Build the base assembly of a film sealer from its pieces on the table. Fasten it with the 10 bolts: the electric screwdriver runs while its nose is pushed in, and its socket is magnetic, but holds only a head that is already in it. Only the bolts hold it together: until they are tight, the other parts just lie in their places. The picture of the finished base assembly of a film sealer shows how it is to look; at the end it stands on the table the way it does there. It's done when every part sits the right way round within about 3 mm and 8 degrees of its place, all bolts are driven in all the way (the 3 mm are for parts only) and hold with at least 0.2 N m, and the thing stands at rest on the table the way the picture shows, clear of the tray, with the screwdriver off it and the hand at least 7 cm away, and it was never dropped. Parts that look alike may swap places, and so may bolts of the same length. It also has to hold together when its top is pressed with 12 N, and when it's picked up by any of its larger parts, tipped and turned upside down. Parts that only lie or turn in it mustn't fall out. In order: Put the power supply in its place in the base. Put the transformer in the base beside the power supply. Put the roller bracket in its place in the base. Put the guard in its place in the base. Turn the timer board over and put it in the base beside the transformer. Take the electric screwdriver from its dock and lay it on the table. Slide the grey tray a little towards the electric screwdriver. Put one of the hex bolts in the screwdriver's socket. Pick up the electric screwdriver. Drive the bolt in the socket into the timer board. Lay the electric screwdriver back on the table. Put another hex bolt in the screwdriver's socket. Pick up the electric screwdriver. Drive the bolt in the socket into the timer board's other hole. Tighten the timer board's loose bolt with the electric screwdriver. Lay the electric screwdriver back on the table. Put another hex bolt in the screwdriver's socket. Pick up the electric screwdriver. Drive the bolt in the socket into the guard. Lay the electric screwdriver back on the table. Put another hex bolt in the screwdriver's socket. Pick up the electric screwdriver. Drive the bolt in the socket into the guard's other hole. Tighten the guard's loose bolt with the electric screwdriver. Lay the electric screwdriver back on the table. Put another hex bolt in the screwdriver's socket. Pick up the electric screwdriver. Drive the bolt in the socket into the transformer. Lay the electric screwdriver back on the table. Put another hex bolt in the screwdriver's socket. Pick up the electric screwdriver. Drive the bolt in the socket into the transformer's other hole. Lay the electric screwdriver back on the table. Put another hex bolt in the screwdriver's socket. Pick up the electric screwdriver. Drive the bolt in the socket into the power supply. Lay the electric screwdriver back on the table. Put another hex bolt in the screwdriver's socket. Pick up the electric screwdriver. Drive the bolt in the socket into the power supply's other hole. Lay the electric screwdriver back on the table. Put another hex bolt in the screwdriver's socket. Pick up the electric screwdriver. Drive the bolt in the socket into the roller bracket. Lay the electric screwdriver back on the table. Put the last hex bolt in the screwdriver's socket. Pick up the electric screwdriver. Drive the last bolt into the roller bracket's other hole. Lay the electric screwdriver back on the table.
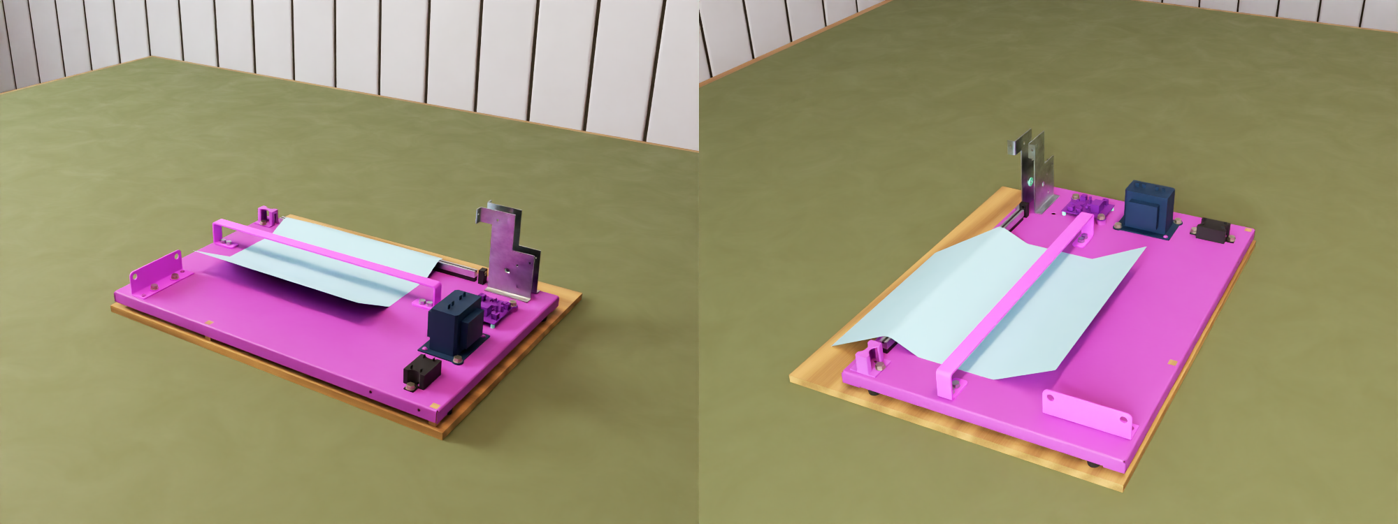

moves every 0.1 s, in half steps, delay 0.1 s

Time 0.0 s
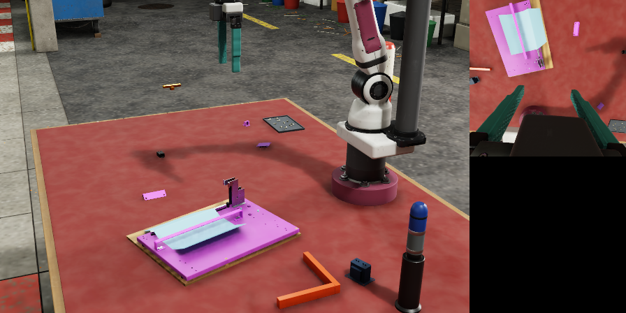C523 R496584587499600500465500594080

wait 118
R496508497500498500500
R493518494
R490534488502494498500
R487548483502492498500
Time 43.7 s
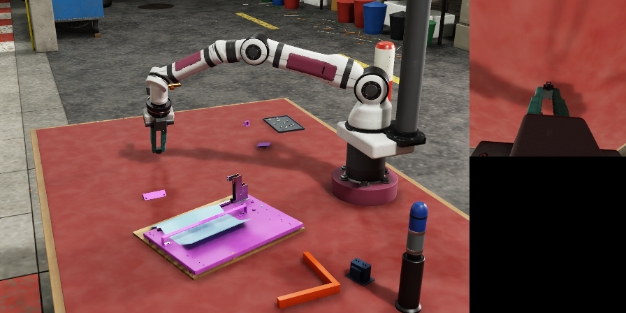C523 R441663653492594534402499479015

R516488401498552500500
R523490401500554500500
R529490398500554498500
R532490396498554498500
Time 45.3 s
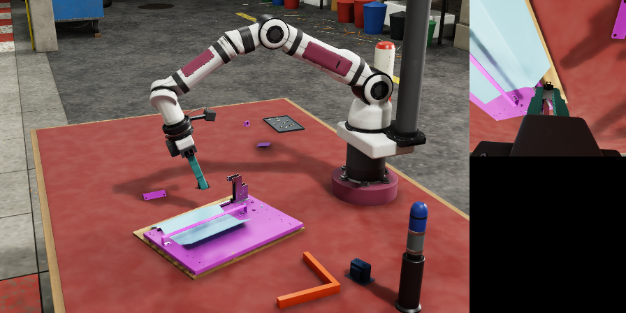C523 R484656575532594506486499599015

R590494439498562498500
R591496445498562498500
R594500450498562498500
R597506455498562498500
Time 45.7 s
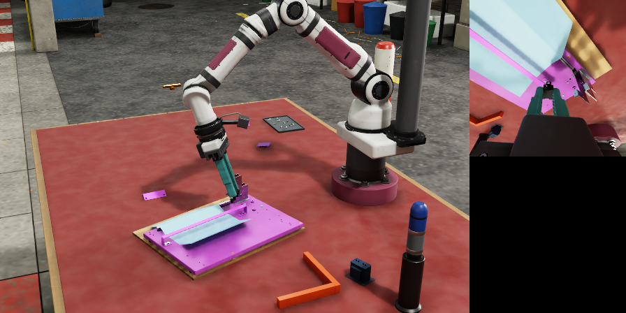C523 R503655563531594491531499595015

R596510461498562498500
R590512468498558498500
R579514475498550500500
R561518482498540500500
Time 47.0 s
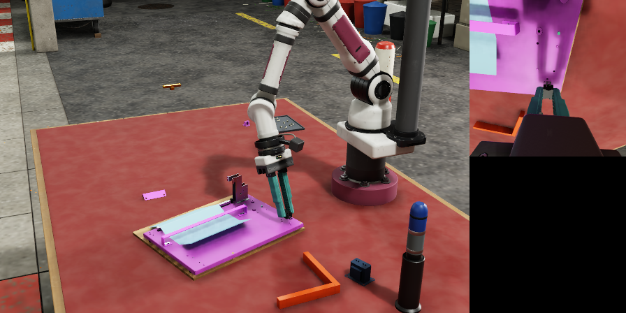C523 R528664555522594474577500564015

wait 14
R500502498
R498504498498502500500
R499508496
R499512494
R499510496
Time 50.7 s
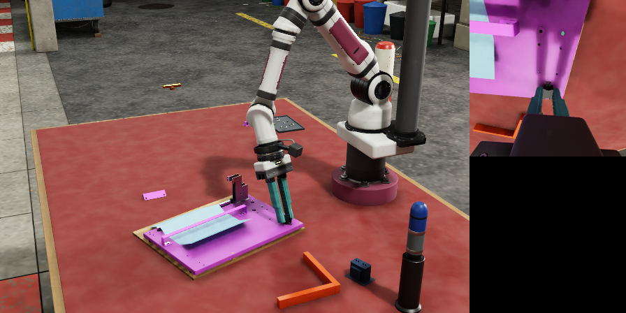C523 R528667554522593472577501564015

R502506500502500500500
hold
hold
hold
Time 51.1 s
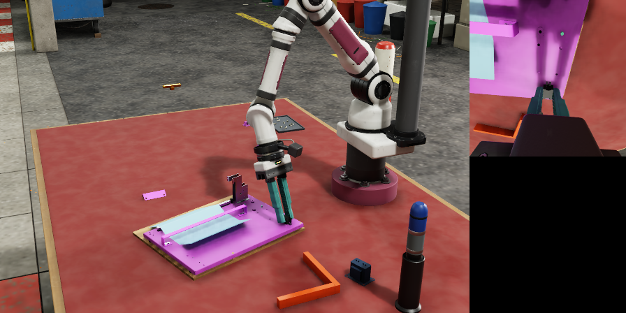C523 R528667554522593472577500564015

hold
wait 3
R498502500
hold
R496500499
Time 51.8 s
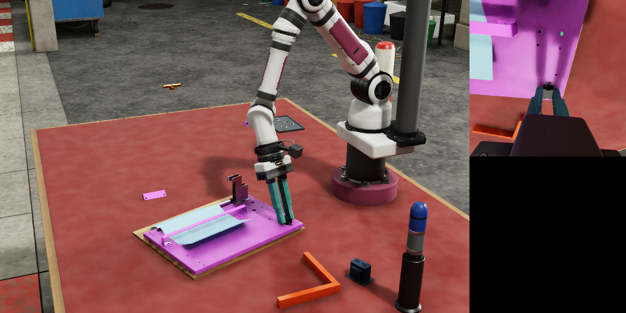C523 R528667554523594473577500564015

hold
hold
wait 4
R496500499500500502515
R496500499500500502508
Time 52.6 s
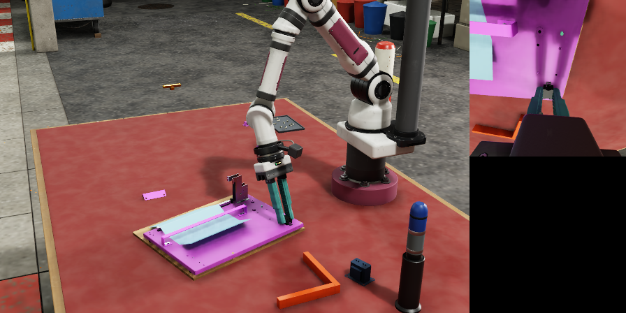C523 R528667554523594473577500564019

hold
R498500500500500500500
R500500500500500500511
R500496500
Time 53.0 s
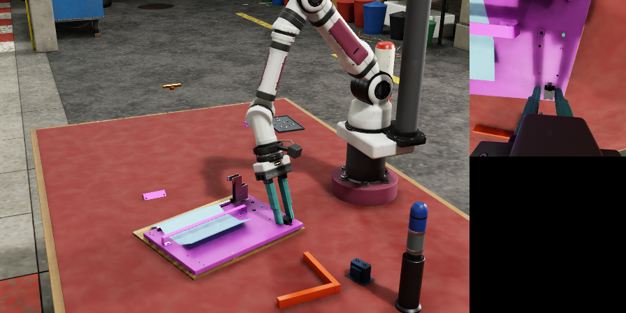C523 R528667554523594473577500564023

R500490500500500500517
R500482498
R498476498
R500480498
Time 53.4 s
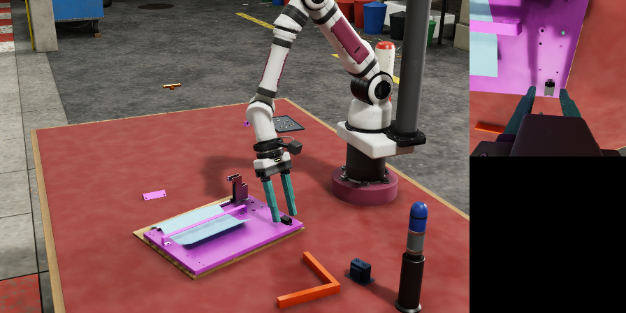C523 R527664553522594473577500564040

R502486500
R502494500
hold
hold
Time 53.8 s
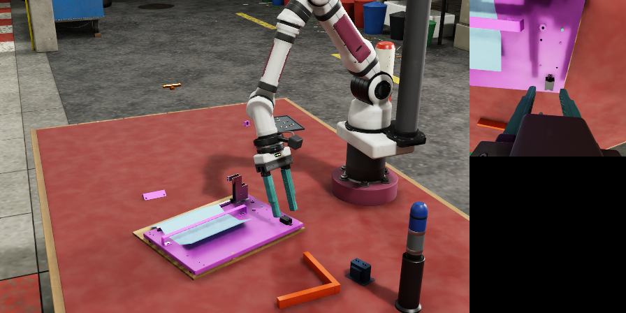C523 R528662553523594473577500564040

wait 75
R500500500500500500506
R503498495
R507496485498500500512
R514492470498500498500
R521488455496498497506
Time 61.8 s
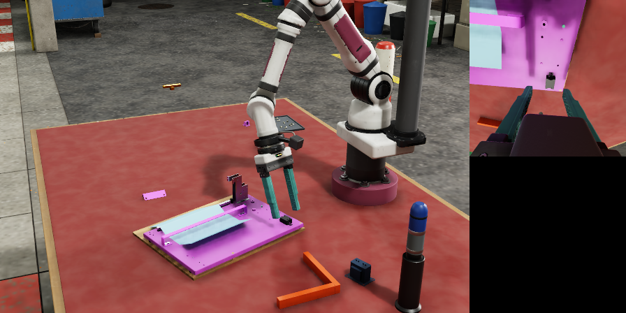C523 R529661551523593472577500564052

R531486441495498497500
R541484429495498495500
R549486422493498494500
R556488418491498494500
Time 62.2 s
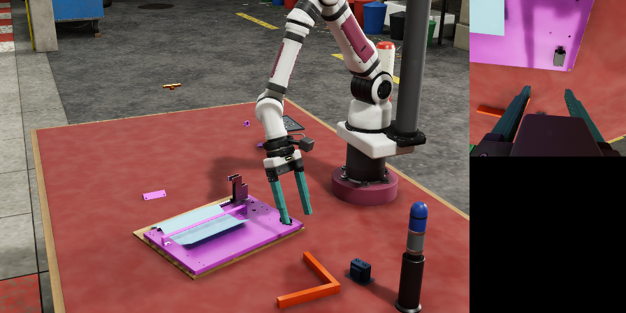C523 R537658536526592470576500565058

R560492416491498492500
R563494413491500492505
R562498415491500494500
R561502421491498494500
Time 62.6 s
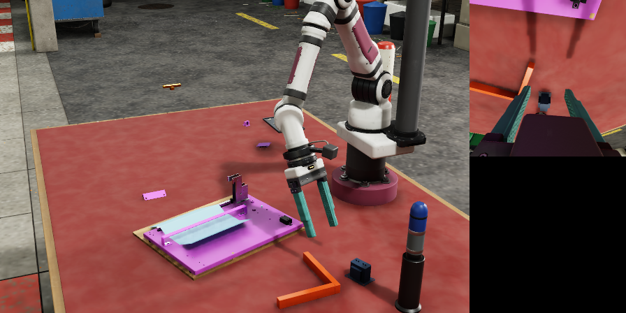C523 R549657520529590467575500566058

R555504432493498494500
R548504445493498494505
R537504461495500495505
R522502474496500497505
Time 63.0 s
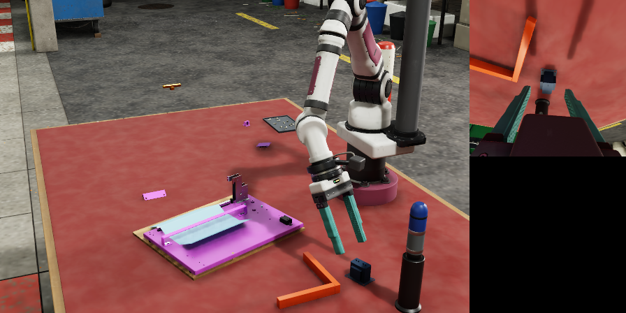C523 R560658507533587464574500567058

R511502486
R504500493498500500497
R500500498
hold
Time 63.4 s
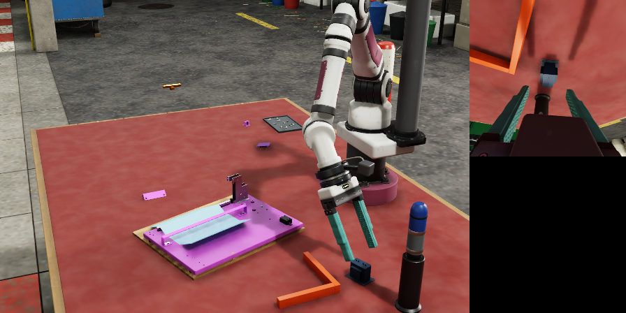C523 R562659504533587463574500567062

hold
hold
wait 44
R500504498
R500510498
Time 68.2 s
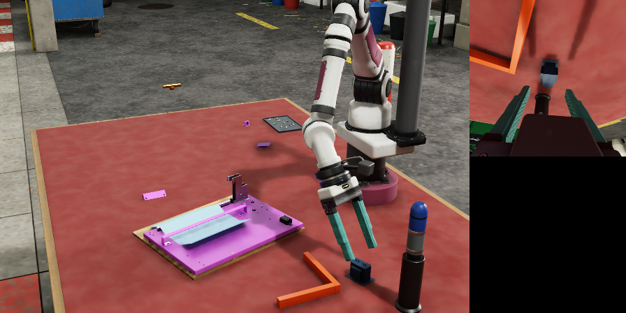C523 R562659504533587463574500567060

R502518498500502500500
R502522498
R502528498
R502528498498502500495
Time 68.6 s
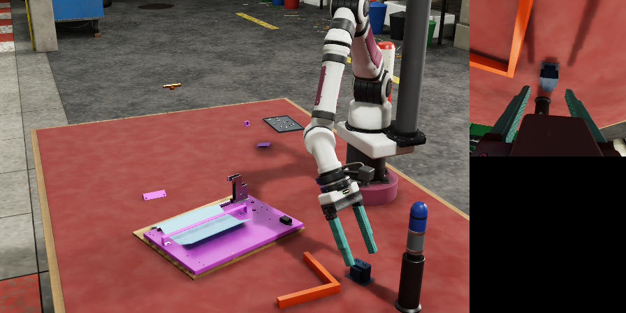C523 R563664504533587463575500566060

R502526500
R500524500500500500495
R500520500
R500514500
